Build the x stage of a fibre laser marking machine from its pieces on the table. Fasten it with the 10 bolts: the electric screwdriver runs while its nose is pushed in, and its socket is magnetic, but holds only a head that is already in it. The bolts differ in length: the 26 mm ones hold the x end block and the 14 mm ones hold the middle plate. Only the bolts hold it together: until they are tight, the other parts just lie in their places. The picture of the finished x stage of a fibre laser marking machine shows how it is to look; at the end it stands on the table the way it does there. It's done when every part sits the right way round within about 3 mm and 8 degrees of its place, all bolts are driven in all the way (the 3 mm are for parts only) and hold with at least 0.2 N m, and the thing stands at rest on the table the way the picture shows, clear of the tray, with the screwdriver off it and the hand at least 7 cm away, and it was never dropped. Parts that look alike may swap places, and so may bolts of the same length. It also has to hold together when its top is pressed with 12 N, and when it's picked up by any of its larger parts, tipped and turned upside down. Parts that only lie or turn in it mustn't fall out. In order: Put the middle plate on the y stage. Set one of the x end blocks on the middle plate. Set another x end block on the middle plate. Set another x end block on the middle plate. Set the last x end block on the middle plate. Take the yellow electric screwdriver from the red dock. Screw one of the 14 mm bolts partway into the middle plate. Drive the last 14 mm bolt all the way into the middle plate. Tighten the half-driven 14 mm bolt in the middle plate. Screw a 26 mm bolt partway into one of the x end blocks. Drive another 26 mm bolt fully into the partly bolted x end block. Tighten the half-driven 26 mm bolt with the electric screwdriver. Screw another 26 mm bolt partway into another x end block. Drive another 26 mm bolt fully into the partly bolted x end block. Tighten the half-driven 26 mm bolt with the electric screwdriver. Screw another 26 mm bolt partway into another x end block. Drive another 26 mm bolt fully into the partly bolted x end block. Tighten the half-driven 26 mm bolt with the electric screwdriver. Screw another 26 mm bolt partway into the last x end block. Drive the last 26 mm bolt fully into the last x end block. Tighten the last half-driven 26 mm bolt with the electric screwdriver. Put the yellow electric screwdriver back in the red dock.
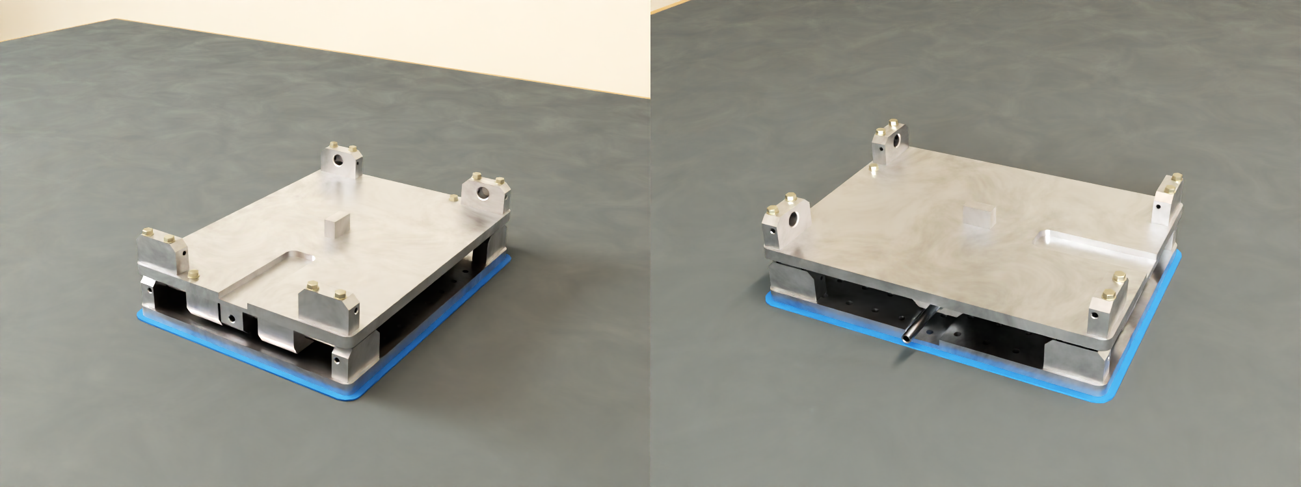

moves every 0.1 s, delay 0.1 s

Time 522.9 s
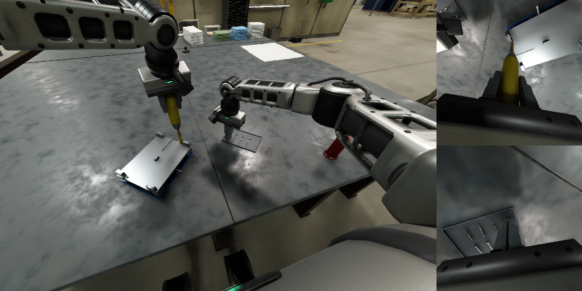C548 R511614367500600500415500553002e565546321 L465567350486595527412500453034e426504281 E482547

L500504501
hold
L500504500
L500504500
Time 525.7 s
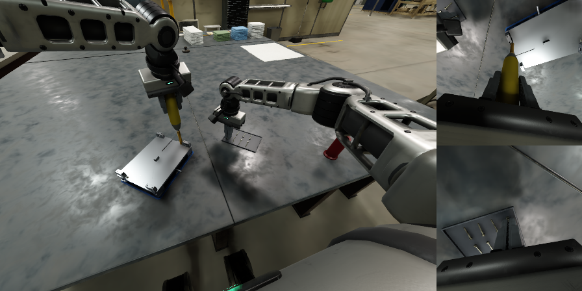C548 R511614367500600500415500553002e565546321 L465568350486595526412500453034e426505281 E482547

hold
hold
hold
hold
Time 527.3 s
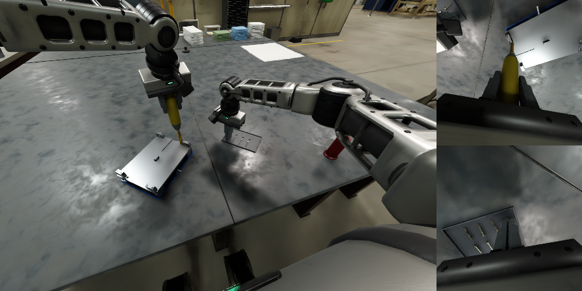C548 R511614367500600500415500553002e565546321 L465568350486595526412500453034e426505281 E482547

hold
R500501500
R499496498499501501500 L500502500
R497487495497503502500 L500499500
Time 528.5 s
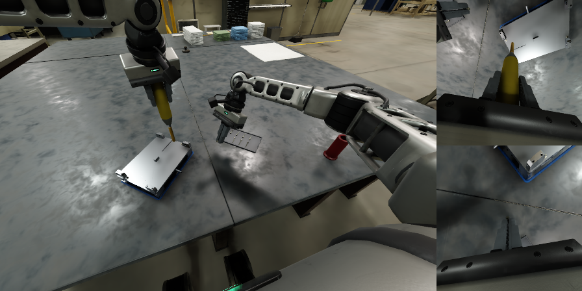C548 R499603347459586469439500579002e576550316 L458558342487596526412501453034e417498274 E482547

R483488475487514519500 L468496465e464490472
R483488476488514520500 L465497463
R483488477490514520500e524512483 L464499462499499501500
R483489479491513519500 L465499464
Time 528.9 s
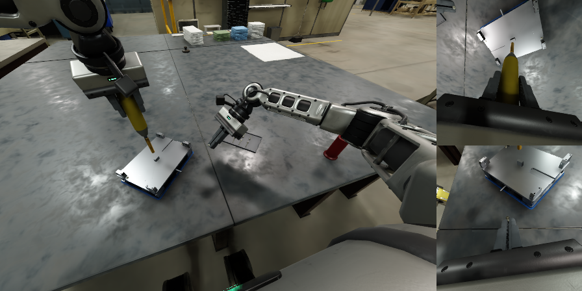C548 R492598336430564467457499590002e586557309 L443557326486596526412500453034e400495261 E482547

R483493482493510515500 L470501468
R483498485495508511500 L474504473
R488500491498505507500 L480507480
R495500496 L486509486
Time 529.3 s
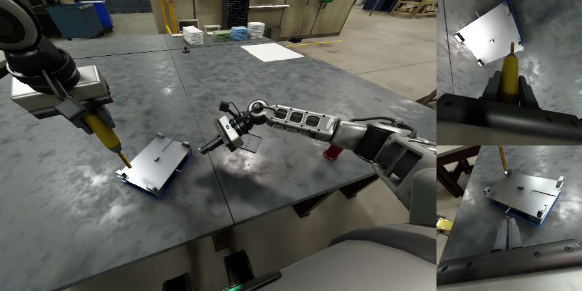C548 R485596330416548473469500595002e590562305 L431559315486596526412500453034e389498249 E482547

L492511492e494503492
L497513497
L499509500
L500504500
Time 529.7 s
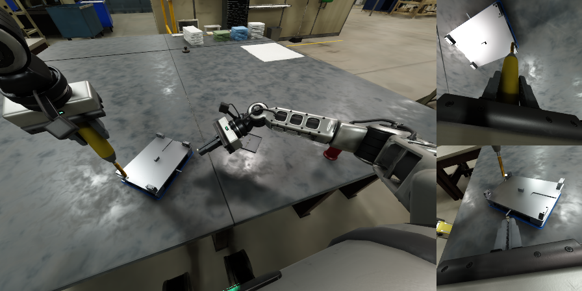C548 R485596330416547473469500595002e590562305 L429564313486596526412500453034e388499247 E482547

hold
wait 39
L500499500
L500501500
L501503501
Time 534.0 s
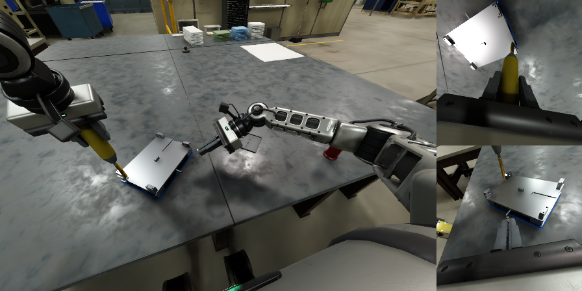C548 R485596330416547473469500595002e590562305 L429565313486596526412500453034e387499248 E482547

L501503501
L500502501
L500502500
L500501500
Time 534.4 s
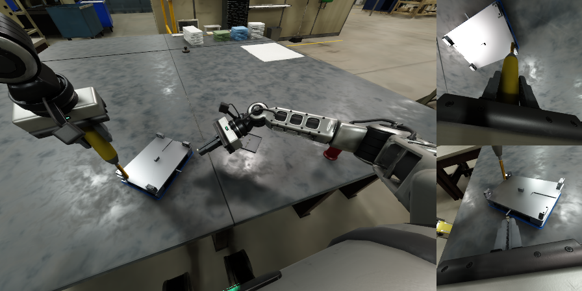C548 R485596330416547473469500595002e590562305 L429567313486596525412499453034e388500248 E482547

L500500500
hold
hold
hold
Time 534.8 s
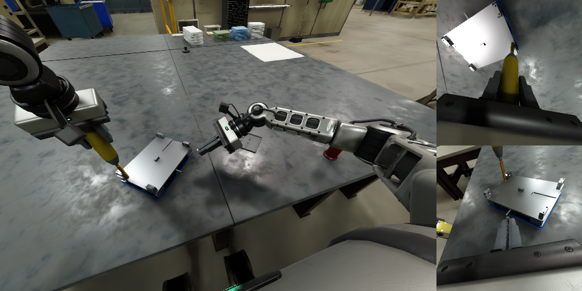C548 R485596330416547473469500595002e590562305 L429567313486596525412500453034e388500248 E482547

hold
hold
hold
hold
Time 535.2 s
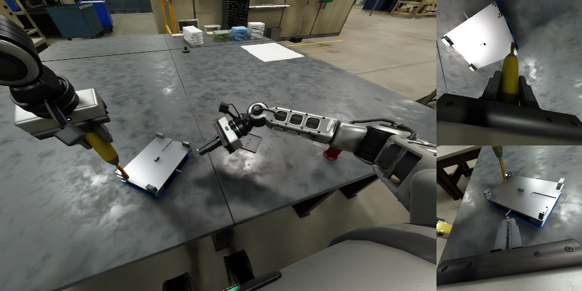C548 R485596330416547473469500595002e590562305 L429567313486596526412500453034e388500248 E482547

hold
hold
hold
hold
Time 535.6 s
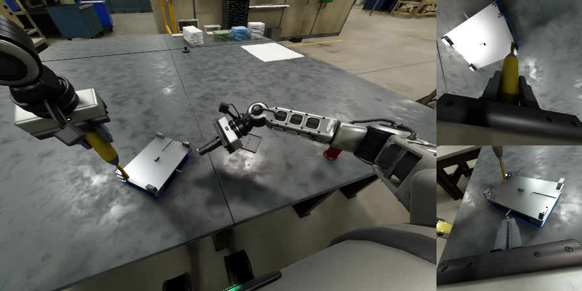C548 R485596330416547473469500595002e590562305 L429567313486596525412500453034e388500248 E482547

hold
hold
hold
hold
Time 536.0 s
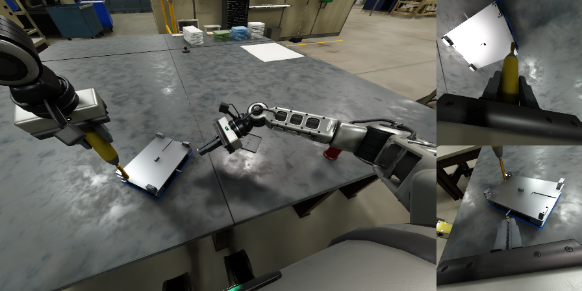C548 R485596330416547473469500595002e590562305 L429567313486596525412500453034e388500248 E482547

L500500500
hold
hold
hold
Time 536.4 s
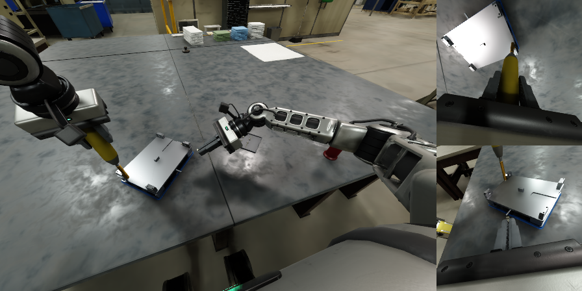C548 R485596330416547473469500595002e590562305 L429567313486596525412500453034e387500249 E482547

hold
hold
hold
hold
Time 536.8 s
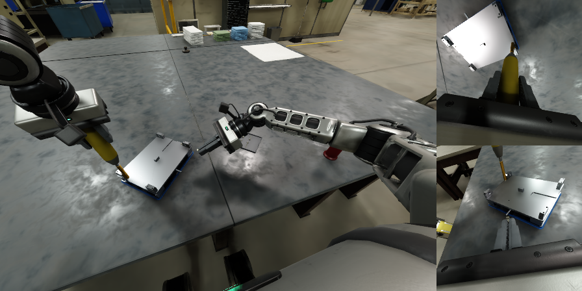C548 R485596330416547473469500595002e590562305 L429567313486596525412500453034e387500249 E482547

hold
hold
hold
hold
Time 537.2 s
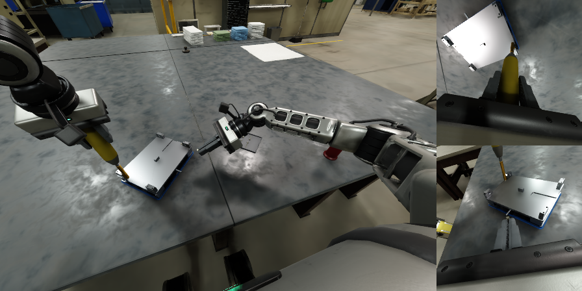C548 R485596330416547473469500595002e590562305 L429567313486596525412500453034e387500249 E482547

hold
hold
hold
hold
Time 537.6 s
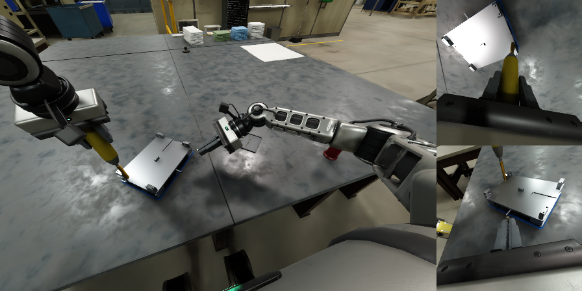C548 R485596330416547473469500595002e590562305 L429567313486596526412500453034e387500249 E482547

hold
L500502500
L500503500
L500504500
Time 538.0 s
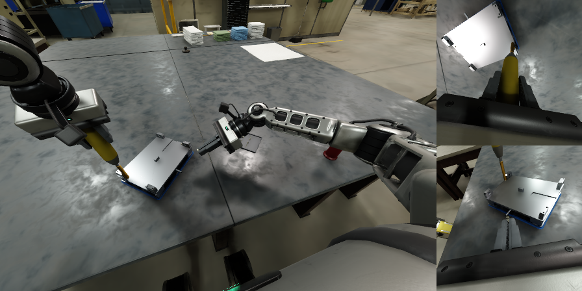C548 R485596330416547473469500595002e590562305 L429567313486596526412500452034e387501249 E482547

L500505500
hold
hold
hold
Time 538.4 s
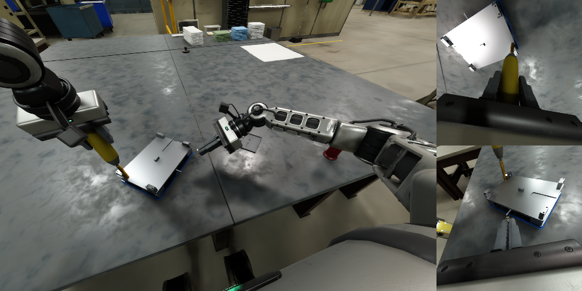C548 R485596330416547473469499595002e590562305 L429568313486596526412500452034e387501249 E482547

L500504500
hold
hold
hold
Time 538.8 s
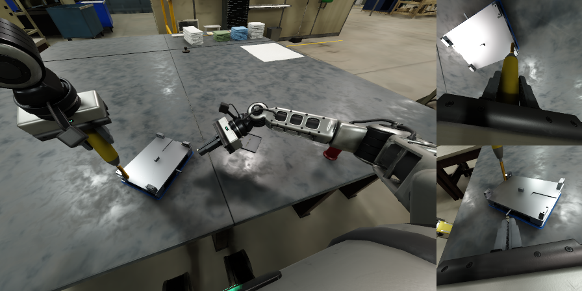C548 R485596330416547473469500595002e590562305 L429568313486596526412499452034e387501249 E482547

hold
L500504500
hold
hold
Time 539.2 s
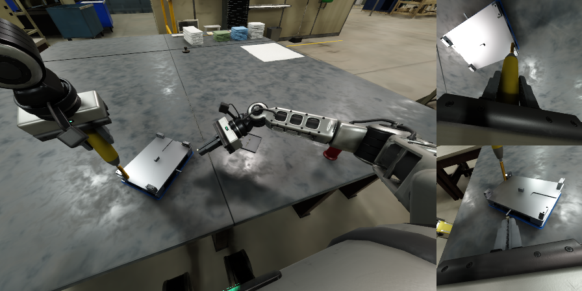C548 R485596330416547473469500595002e590562305 L429568313486596526412499452034e387501249 E482547

hold
L500504500
hold
hold
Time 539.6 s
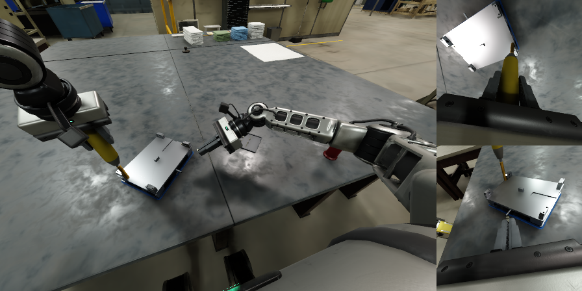C548 R485596330416547473469500595002e590562305 L429568313486596526412499452034e387501249 E482547

hold
hold
L500504500
hold
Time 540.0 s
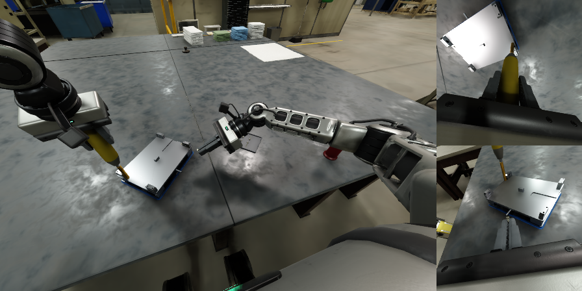C548 R485596330416547473469500595002e590562305 L429568313486596526412499452034e387501249 E482547

L500504500
hold
L500504500
hold
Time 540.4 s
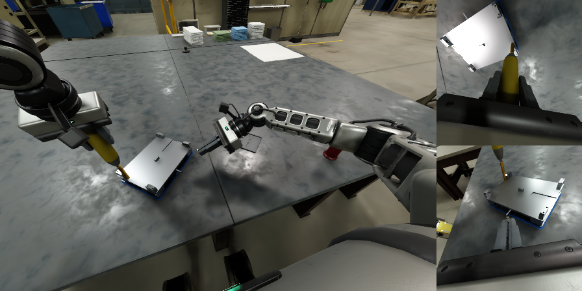C548 R485596330416547473469500595002e590562305 L429568313485596526412499452034e387501249 E482547

hold
hold
hold
hold
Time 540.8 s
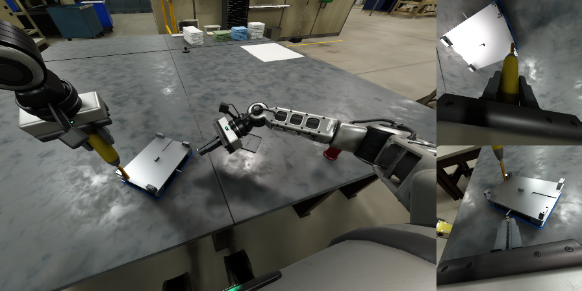C548 R485596330416547473469500595002e590562305 L429568313485596526412499452034e387501249 E482547

hold
hold
hold
hold
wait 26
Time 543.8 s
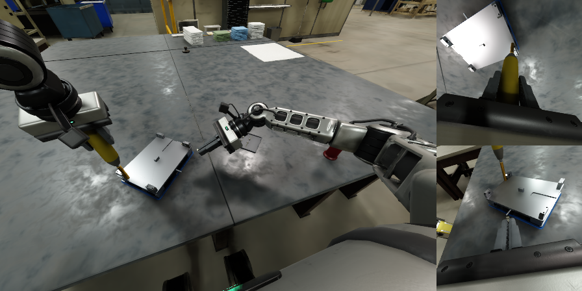C548 R485596330416547473469500595002e590562305 L429568313485596526412499452034e387501249 E482547

hold
hold
hold
hold
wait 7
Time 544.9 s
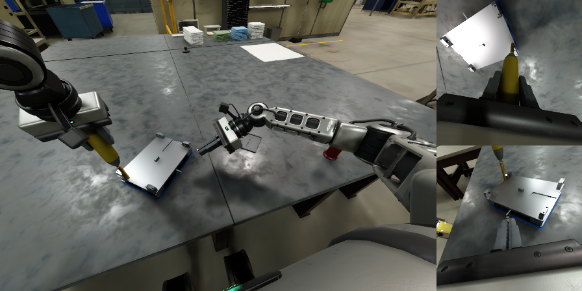C548 R485596330416547473469500595002e590562305 L429568313485596526412499452034e387501249 E482547

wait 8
L500502500
L500499500
L500495500
L500491500
L502484500501500499500
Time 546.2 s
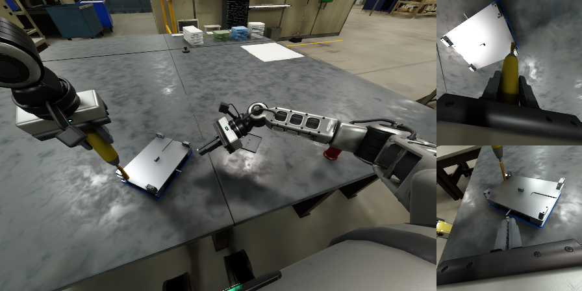C548 R485596330416547473469500595002e590562305 L429566313486596525412500453034e388500248 E482547

L506478501501500499500
L514478505502500496500e506491500
L526481509503500492500
L536484512504500488500
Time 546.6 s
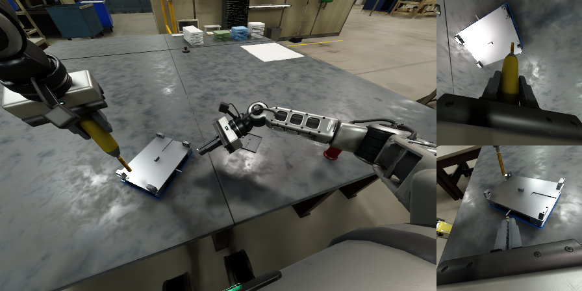C548 R485595330416547473469500595002e590561305 L436557315492596528412507452034e389497249 E482547

L543486514505501486500e508498512
L547489515506501485500
L548490515506500484500
L544495514505500485500e510503515
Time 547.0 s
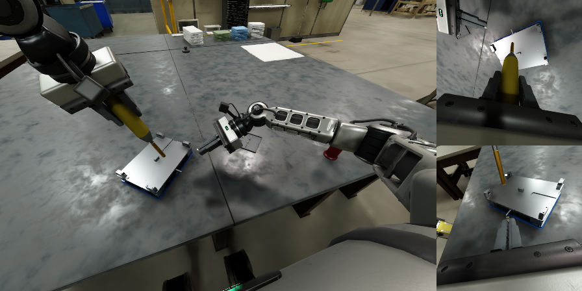C548 R485595330416547473469500595002e590562305 L455553321514593535416530454034e393498255 E482547

L538499512504500488500
L525501508503500492500
L510500503
R500500500
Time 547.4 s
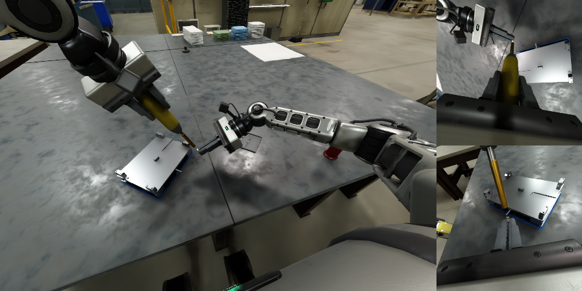C548 R485595330416547473469500595002e590562305 L467553325525589539421542456034e396499259 E482547

hold
hold
hold
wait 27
R500499500500500500507
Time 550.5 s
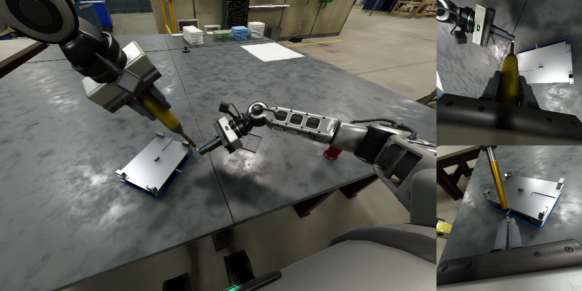C548 R485595330416547473469500595002e590562305 L467553325525589539420542456034e396499259 E482547

R499497500
R497494499
R497493499
R497493499
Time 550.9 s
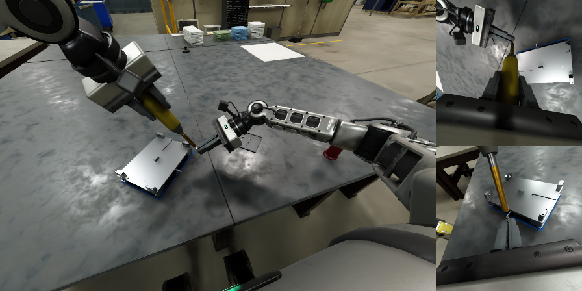C548 R484593330416547473469500595002e590561305 L467553325525589539420542456034e396499259 E482547

R498494499
R498495499
R498495500
R498495500
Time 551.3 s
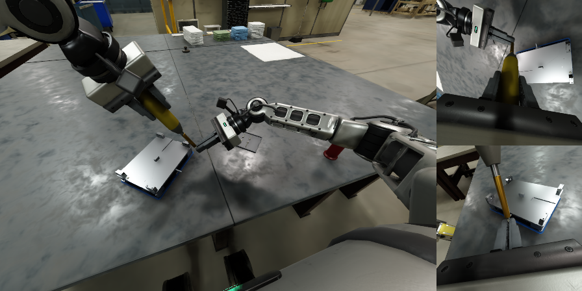C548 R483591330416548473469500595002e590560306 L467553325525589539420542456034e396499259 E482547

R498494499
R497493498
R496492498
R496492499
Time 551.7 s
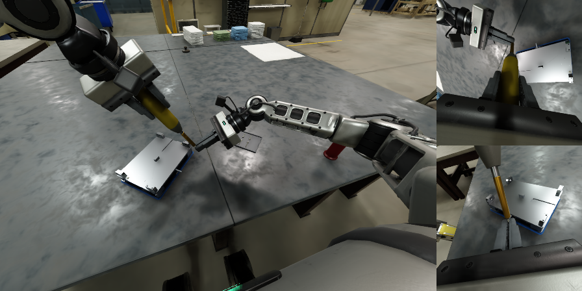C548 R483590329417548473469500595002e589559306 L466552325525589539420542456033e396499259 E482547

R496493499
R497494499500500502490
hold
R498497498 L502504500
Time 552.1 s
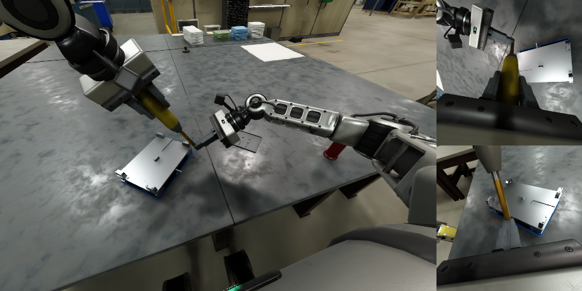C548 R482589329417548473469500595000e589559306 L466552325525589539421541456034e396498259 E482547

R500500500 L502503500
R501503501
R501502500
hold
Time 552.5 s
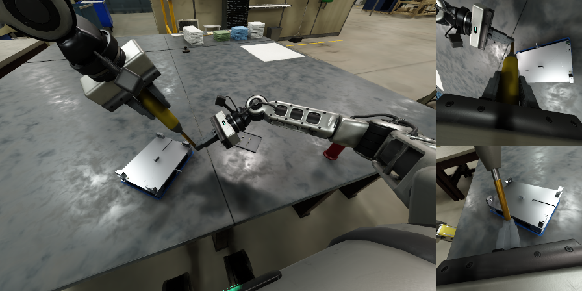C548 R482590329416547473469499595000e590560306 L467553325525589539420542456034e396499259 E482547

hold
hold
hold
hold
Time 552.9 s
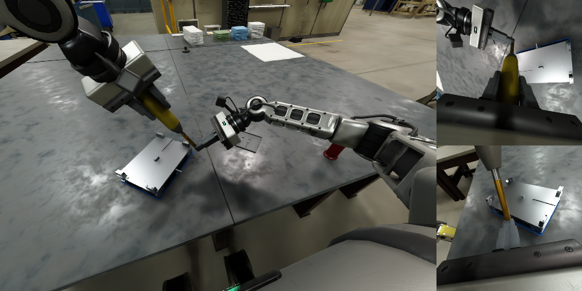C548 R483590329416547473469499595000e590560306 L467553325525589539420542456034e396499259 E482547

hold
hold
hold
hold
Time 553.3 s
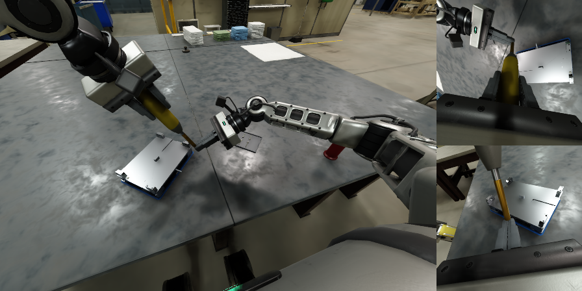C548 R483590329416547473469499595001e590560306 L467553325525589539420542456034e396499259 E482547

hold
R500499500500500500507
hold
hold
hold
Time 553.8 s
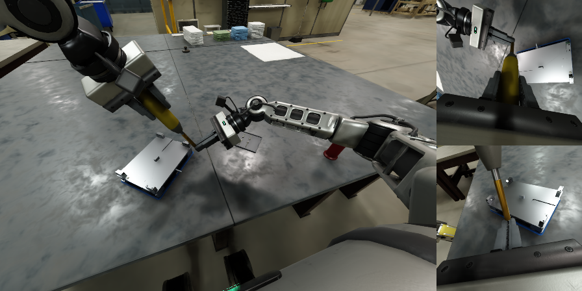C548 R483590329416548473469500595002e590560306 L467553325525589539421542456034e396499259 E482547

R500500500500500500507
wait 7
R500499500500500501514
R499500500500500501511
hold
hold
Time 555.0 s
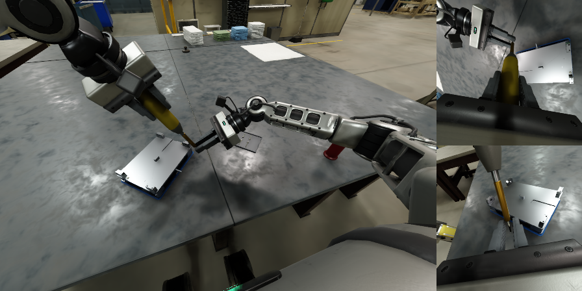C548 R482590329416547473469499595013e589560306 L467553325525589539420542456034e396499259 E482547

hold
R501501500
R502502500
R505501501 L494498491499500504500
R509498503 L486497478497500511500
